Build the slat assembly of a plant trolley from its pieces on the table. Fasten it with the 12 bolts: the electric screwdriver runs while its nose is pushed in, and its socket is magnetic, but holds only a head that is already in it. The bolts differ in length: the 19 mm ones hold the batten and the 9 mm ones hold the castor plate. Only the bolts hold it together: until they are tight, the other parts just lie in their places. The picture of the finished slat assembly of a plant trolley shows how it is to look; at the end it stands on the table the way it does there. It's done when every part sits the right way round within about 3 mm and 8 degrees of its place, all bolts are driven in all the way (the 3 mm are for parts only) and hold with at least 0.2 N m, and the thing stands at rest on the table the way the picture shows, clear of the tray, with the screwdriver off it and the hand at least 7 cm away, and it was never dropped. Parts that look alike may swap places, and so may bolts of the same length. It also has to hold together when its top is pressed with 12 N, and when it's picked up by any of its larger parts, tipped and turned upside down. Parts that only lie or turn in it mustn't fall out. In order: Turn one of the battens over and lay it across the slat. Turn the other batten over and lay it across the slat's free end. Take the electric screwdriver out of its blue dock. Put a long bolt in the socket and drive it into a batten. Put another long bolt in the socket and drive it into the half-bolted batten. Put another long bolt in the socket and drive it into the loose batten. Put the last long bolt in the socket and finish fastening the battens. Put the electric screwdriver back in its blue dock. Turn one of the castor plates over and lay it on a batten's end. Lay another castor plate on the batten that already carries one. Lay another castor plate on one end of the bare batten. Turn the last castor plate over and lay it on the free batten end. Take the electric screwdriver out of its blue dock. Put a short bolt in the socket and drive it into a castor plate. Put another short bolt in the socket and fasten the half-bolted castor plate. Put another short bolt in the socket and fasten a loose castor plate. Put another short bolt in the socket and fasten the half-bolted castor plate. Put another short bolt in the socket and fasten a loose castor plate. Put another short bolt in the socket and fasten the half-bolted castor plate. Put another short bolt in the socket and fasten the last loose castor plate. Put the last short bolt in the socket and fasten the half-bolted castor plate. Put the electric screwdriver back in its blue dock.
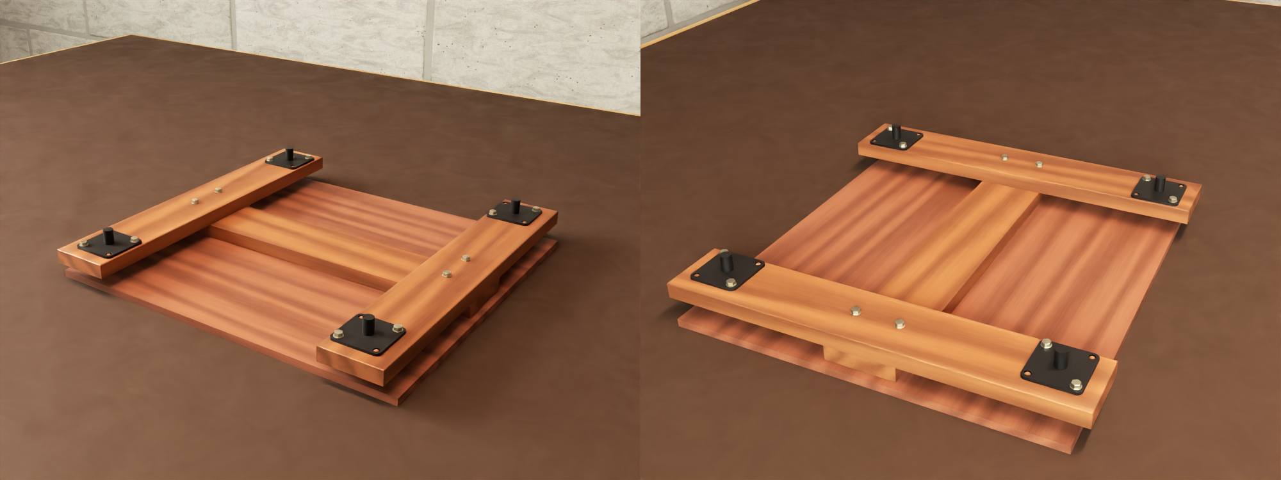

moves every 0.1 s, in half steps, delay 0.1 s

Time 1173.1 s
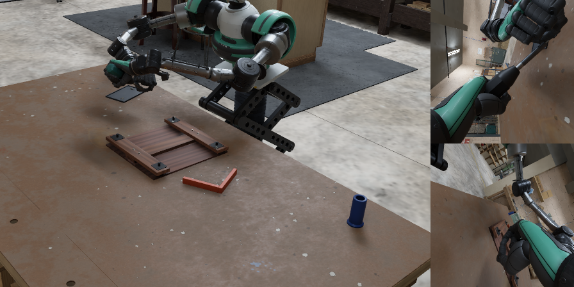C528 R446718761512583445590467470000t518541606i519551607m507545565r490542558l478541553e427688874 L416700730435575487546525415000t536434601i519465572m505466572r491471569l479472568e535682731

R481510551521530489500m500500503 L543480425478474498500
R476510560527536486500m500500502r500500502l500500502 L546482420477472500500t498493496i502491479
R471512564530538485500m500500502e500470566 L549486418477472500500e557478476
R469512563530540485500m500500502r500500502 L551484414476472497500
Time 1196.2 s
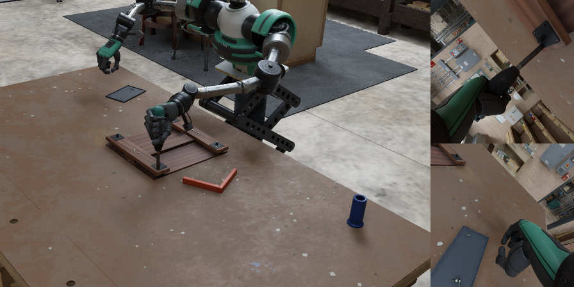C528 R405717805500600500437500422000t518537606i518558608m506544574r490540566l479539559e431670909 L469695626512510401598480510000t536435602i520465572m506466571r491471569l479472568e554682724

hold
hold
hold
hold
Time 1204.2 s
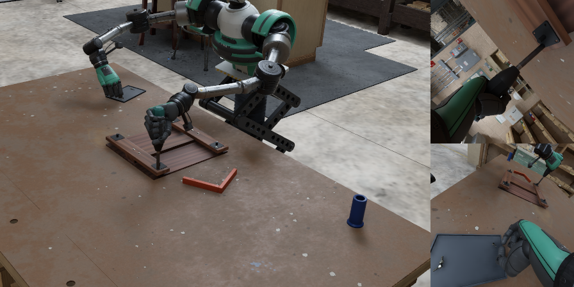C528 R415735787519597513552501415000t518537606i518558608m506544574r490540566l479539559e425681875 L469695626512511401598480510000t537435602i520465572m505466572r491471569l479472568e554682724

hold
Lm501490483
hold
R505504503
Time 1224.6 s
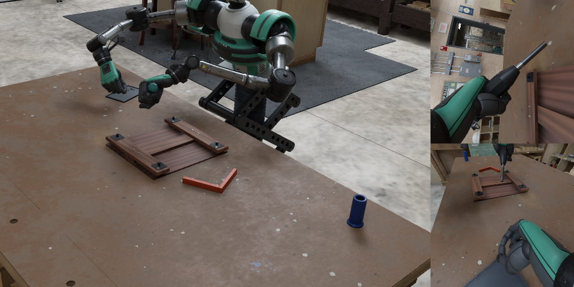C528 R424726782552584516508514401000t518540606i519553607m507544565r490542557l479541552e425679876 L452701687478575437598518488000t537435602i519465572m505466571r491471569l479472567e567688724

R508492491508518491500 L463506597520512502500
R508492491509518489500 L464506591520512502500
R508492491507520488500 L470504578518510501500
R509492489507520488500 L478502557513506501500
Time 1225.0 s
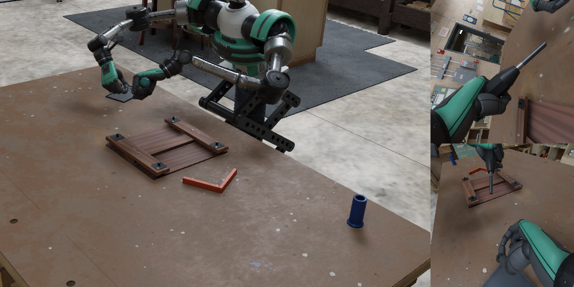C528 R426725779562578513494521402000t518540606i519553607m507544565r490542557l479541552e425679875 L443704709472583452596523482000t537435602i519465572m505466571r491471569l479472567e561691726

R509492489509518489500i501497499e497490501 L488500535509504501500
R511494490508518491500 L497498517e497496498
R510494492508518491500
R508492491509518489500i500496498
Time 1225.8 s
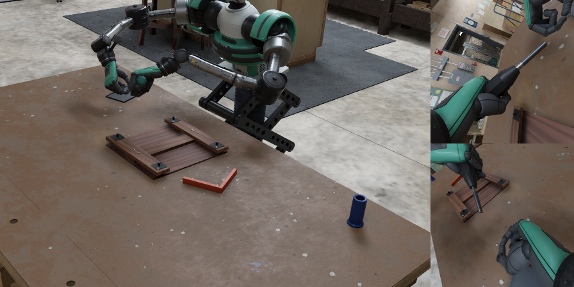C528 R430722774576566502472535410000t518540606i519553608m507544565r490542557l479541552e424677876 L440705715470585456595524481000t537435602i520465572m506466571r491471569l479472567e558692726

R510490492509518489500 Lt497494497
R510492492509518489500
R508492491509518489500
R509494489509518489500
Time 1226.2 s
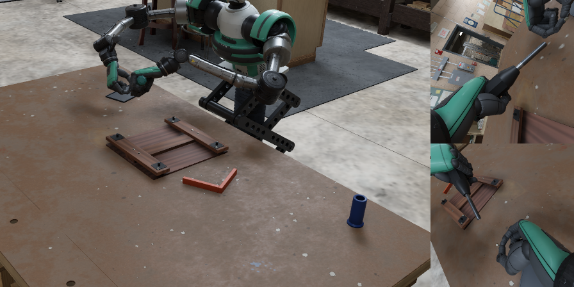C528 R432721772580560496464543417000t518540606i519553608m507544565r490542557l479541552e424676876 L441704715470585456595524481000t537435602i520465572m506466571r491471569l479472567e558692726

R511494490509520489500 Ll499487479
R510494492508520491500 Lt497493496
R509494493506518490500
R511494493507518488500
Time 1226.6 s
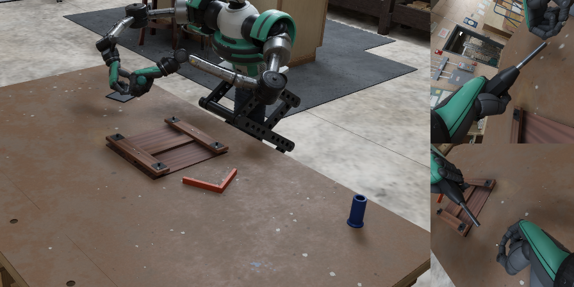C528 R434719769583554488456551426000t518540606i519553608m507544565r490542557l479541552e424676876 L440704715470585456595524481000t537435602i520465572m506466571r491471569l479472567e558692726

R511494493509518489500
R511494490508518491500
R511494490509518489500
R509494489509520489500
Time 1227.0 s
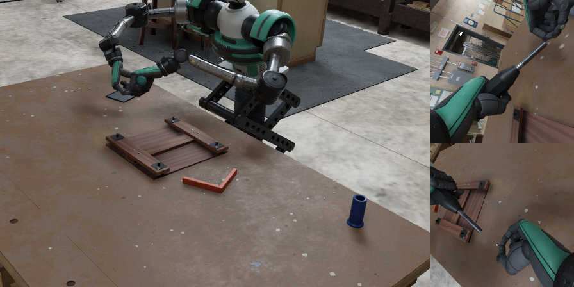C528 R436718767585548480452559435000t518540606i519553608m507544565r490542557l479541552e424675877 L440704715470585456595524481000t537435602i520465572m506466571r491471569l479472567e558692726

R507492488509520489500e499486497 Ll498487479
R509490489508518491500
R509490489505514491500 Lt497493495
R509490485504510493500
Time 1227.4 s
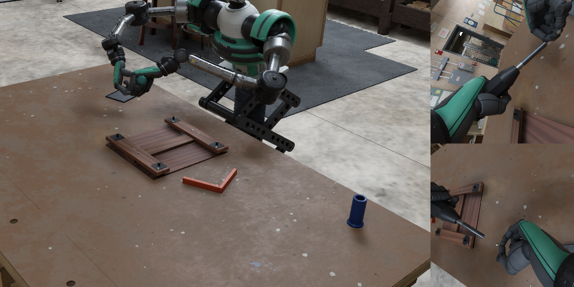C528 R438716764586543471448566446000t518540606i519553608m507544565r490542557l479541552e424673876 L440704715470585456595524481000t537435602i520465572m506466571r491471569l479472567e558692726

R509486477503508495500
R508482472 Ll498487480
R507486476
R505492487
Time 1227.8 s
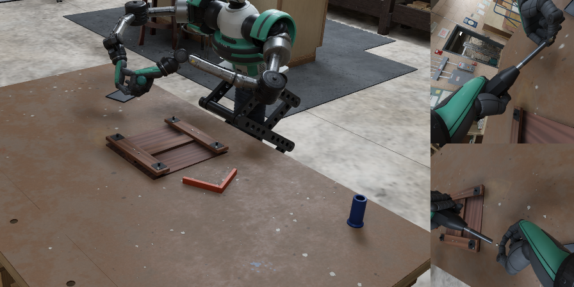C528 R439714759585541468448569449000t518540606i519552608m507544565r490542557l479541552e424672873 L440704715470585456595524481000t536434601i520465572m506466571r491471569l479472567e558692726

hold
Rt500504498 Lt497494497
hold
hold
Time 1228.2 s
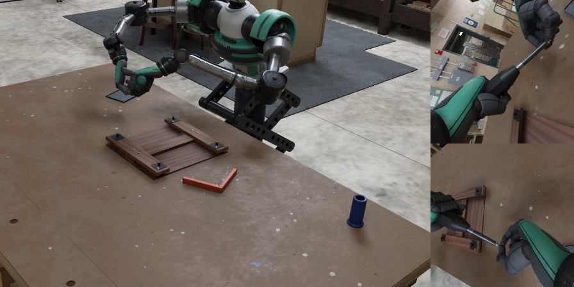C528 R440713758585541468448569449000t518540606i519552608m507544565r490542557l479541552e424672871 L440704715470585456595524481000t536435602i520465572m506466571r491471569l479472568e558692726

hold
hold
hold
Lm499489483
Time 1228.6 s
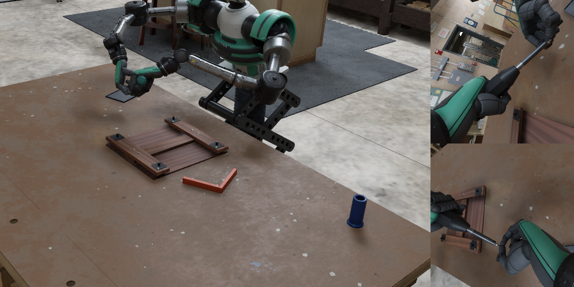C528 R440713758585541468448569449000t517540607i519552608m507544565r490542557l479541552e424672871 L440704715470585456595524481000t536435602i520465572m506466571r491471569l479472568e558692726

hold
Rt500504497
hold
R499496502
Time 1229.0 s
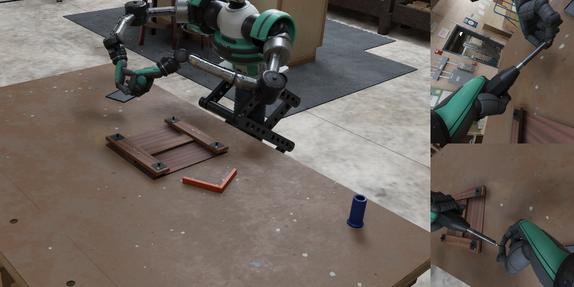C528 R440713758585541468448569449000t517540606i519552608m507544565r490542557l479541552e424672871 L440704715470585456595524481000t536435602i520465572m505466571r491471569l479472568e558692726

R501498503t501504498
Lm500489483
R502500501
hold
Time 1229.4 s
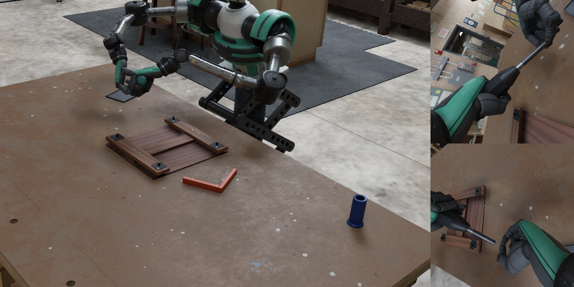C528 R440713758585541468448569449000t517541606i519551607m507544564r490542557l479541552e424672871 L440704715470585456595524481000t536435602i520465572m505466571r491471569l479472568e558692726

Ll499487479
hold
hold
hold
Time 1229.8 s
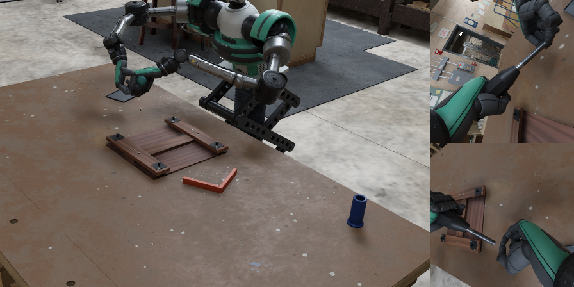C528 R440713758585541468448569449000t517541606i519551607m507544564r490542557l479541552e424672871 L440704715470585456595524481000t536435602i520465572m505466571r491471569l479472567e558692726

hold
hold
hold
hold
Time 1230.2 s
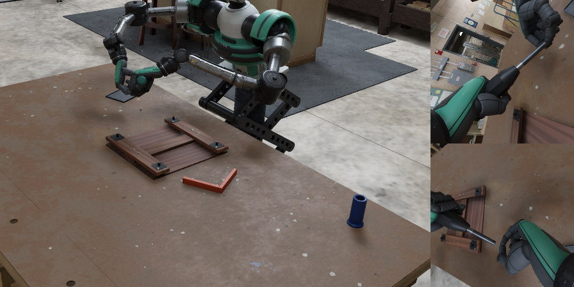C528 R440713758585541468448569449000t517541606i519551607m507544564r490542557l479541552e424672871 L440704715470585456595524481000t536435602i520465572m505466571r491471569l479472567e558692726

hold
Ll498487480
hold
Lt498494497
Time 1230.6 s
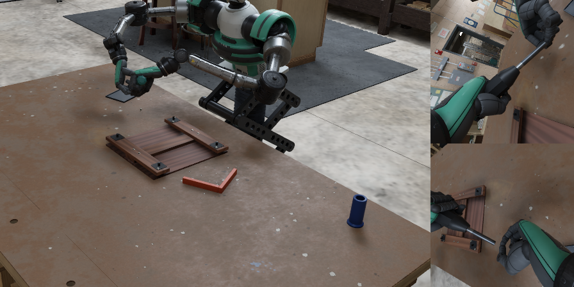C528 R440713758585541468448569449000t517541606i519551607m507544564r490542557l479541552e424672871 L440704715470585456595524481000t536435602i520465572m505466571r491471569l479472568e558692726

hold
hold
hold
Lt497494496
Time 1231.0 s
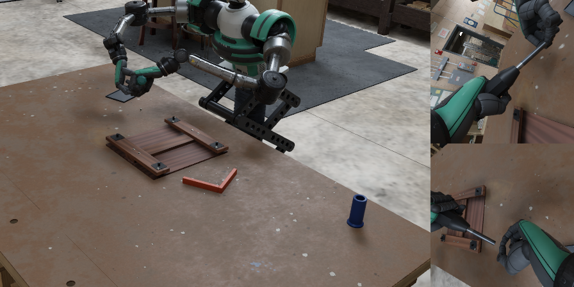C528 R440713758585541468448569449000t517541606i519551607m507544564r490542557l479541552e424672871 L440704715470585456595524481000t537435602i520465572m505466571r491471569l479472568e558692726

hold
Lm500489483
hold
hold
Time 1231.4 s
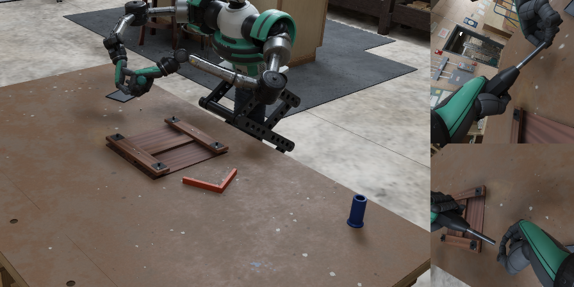C528 R440713758585541468448569449000t517541606i519551607m507544564r490542557l479541552e424672871 L440704715470585456595524481000t537435602i520465572m505466571r491471569l479472568e558692726

hold
hold
hold
hold
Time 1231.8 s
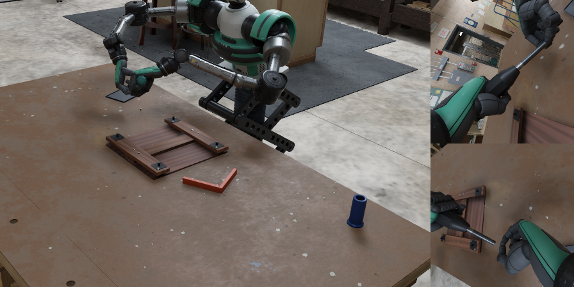C528 R440713758585541468448569449000t517541606i519551607m507544564r490542557l479541552e424672871 L440704715470585456595524481000t537435602i520465572m505466571r491471569l479472568e558692726

hold
hold
hold
hold
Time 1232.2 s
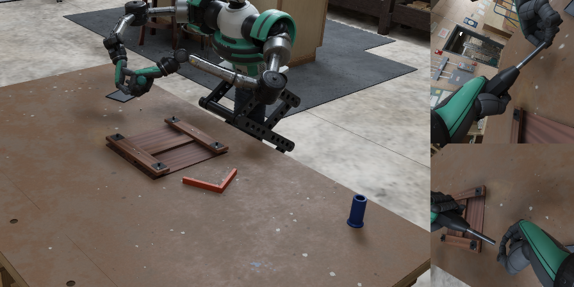C528 R440713758585541468448569449000t517541606i519551607m507544564r490542557l479541552e424672871 L440704715470585456595524481000t537435602i520465572m505466571r491471569l479472568e558692726

hold
hold
hold
hold
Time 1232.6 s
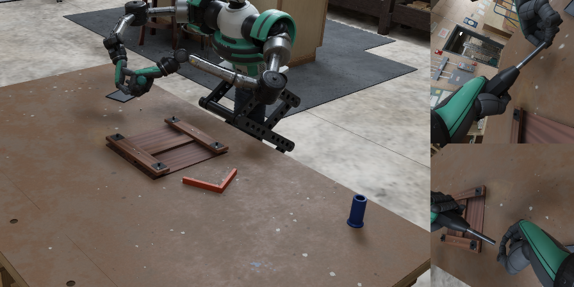C528 R440713758585541468448569449000t517541606i519551607m507544564r490542557l479541552e424672871 L440704715470585456595524481000t537435602i520465572m505466571r491471569l479472568e558692726

hold
hold
hold
hold
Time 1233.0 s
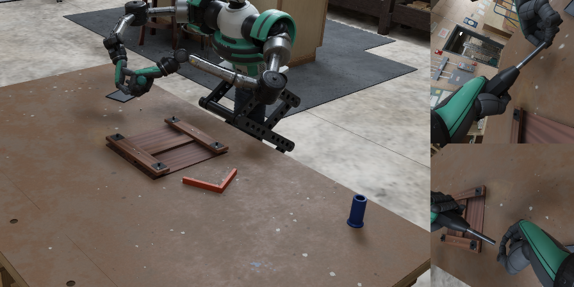C528 R440713758585541468448569449000t517541606i519551607m507544564r490542557l479541552e424672871 L440704715470585456595524481000t537435602i520465572m505466571r491471569l479472568e558692726

hold
hold
hold
hold
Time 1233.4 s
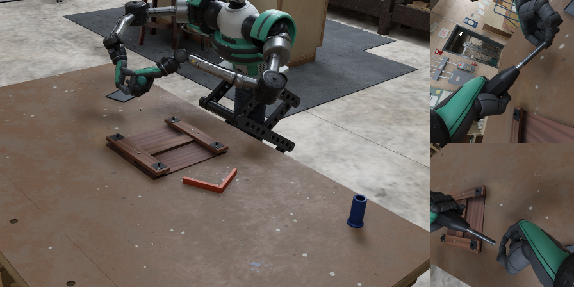C528 R440713758585541468448569449000t517541606i519551607m507544564r490542557l479541552e424672871 L440704715470585456595524481000t537435602i520465572m505466571r491471569l479472568e558692726

hold
hold
hold
hold
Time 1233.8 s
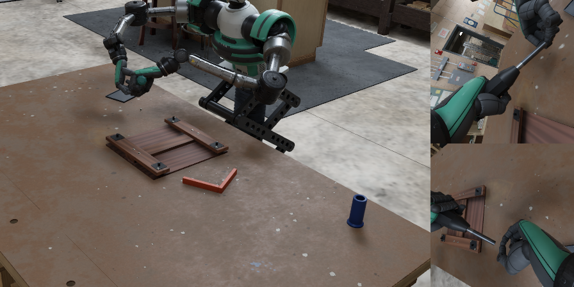C528 R440713758585541468448569449000t517541606i519551607m507544564r490542557l479541552e424672871 L440704715470585456595524481000t537435602i520465572m505466571r491471569l479472568e558692726

hold
hold
hold
hold
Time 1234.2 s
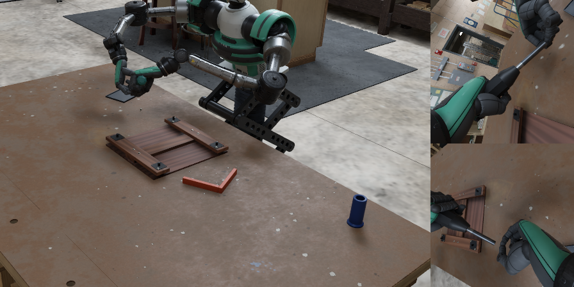C528 R440713758585541468448569449000t517541606i519551607m507544564r490542557l479541552e424672871 L440704715470585456595524481000t537435602i520465572m505466571r491471569l479472568e558692726

hold
hold
hold
hold
